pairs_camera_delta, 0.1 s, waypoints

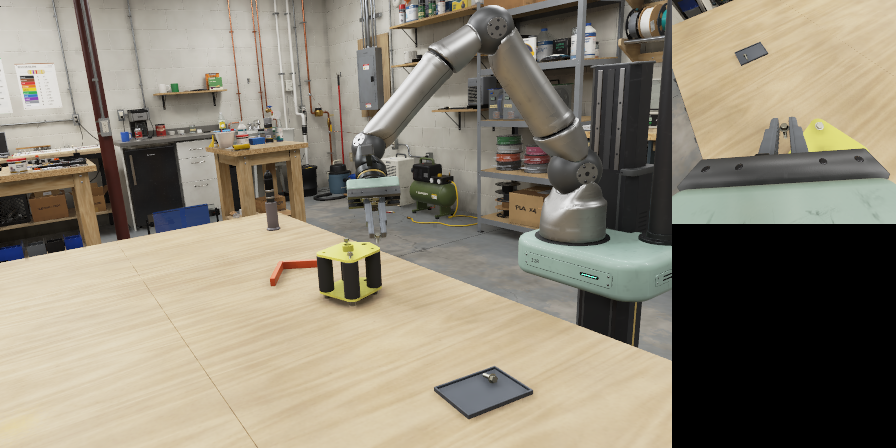R 85 14 1030, 5 85 -53, -100 7 3, 13. Base. Camera 426, -7 -97 -24

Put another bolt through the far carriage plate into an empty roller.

position x=-6 y=-1 z=+18 rotation rx=+1.6 ry=+0.5 rz=-0.3 grip=-13 | base forward=+0 left=+0 turn_left=+0.0
